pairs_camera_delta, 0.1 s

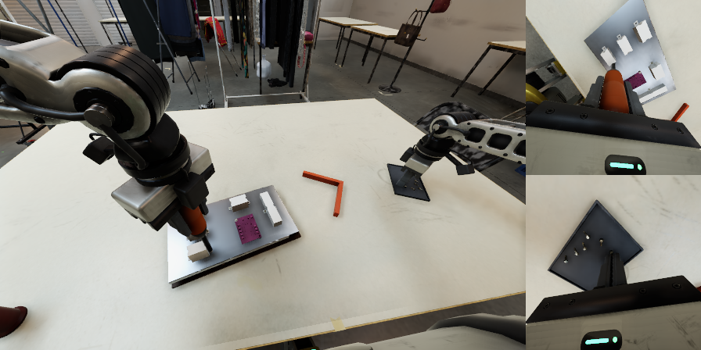R 456 25 574, 0 69 72, -77 46 -44, 2. L -120 74 301, -1 69 73, 44 -65 62, 34. Base. Head -8 46. Camera 445, 0 -69 -72

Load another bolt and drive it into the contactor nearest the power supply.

R: position x=+0 y=+1 z=+1 rotation rx=-0.1 ry=-0.1 rz=+0.0 grip=-2 | L: position x=+0 y=+4 z=+4 rotation rx=-0.3 ry=+0.1 rz=-0.1 grip=-34
